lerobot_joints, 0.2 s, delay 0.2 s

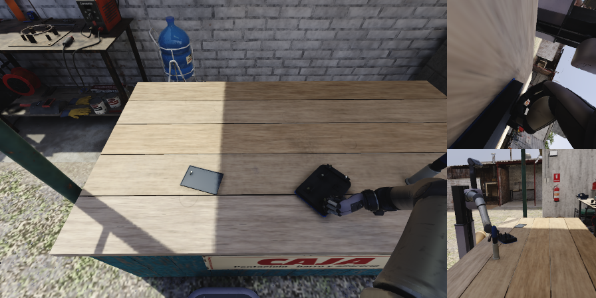R joints 97 49 -6 60 -137 89 -43, 424 -351 31, 64 55 -54, -65 76 0, 0, tips 15 34 90, 16 45 91, 6 37 55, -8 36 48. Torso joints 754. Base. Head 0 50. Camera 128 -3 663, 64 0 -77, 0 -100 0
{"j1.pos": 97.4, "j2.pos": 48.6, "j3.pos": -5.7, "j4.pos": 60.0, "j5.pos": -137.3, "j6.pos": 89.3, "j7.pos": -43.3, "grip.pos": 0, "thumb_x.pos": 15.1, "thumb_y.pos": 33.8, "thumb_z.pos": 90.2, "index_x.pos": 16.3, "index_y.pos": 44.9, "index_z.pos": 91.2, "middle_x.pos": 5.7, "middle_y.pos": 36.8, "middle_z.pos": 54.6, "ring_x.pos": -8.3, "ring_y.pos": 36.0, "ring_z.pos": 48.4, "t1.pos": 753.9, "forward.pos": 0.0, "left.pos": 0.0, "turn_left.pos": 0.0, "pan.pos": 0.0, "tilt.pos": 49.9}

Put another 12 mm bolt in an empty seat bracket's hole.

{"j1.pos": 96.6, "j2.pos": 48.6, "j3.pos": -5.3, "j4.pos": 59.1, "j5.pos": -137.1, "j6.pos": 89.7, "j7.pos": -43.2, "grip.pos": 0, "thumb_x.pos": 15.2, "thumb_y.pos": 37.9, "thumb_z.pos": 87.3, "index_x.pos": 16.8, "index_y.pos": 41.7, "index_z.pos": 89.3, "middle_x.pos": 5.7, "middle_y.pos": 36.9, "middle_z.pos": 54.5, "ring_x.pos": -8.2, "ring_y.pos": 36.1, "ring_z.pos": 48.4, "t1.pos": 753.9, "forward.pos": 0.0, "left.pos": -0.2, "turn_left.pos": 0.0, "pan.pos": 0.0, "tilt.pos": 49.9}
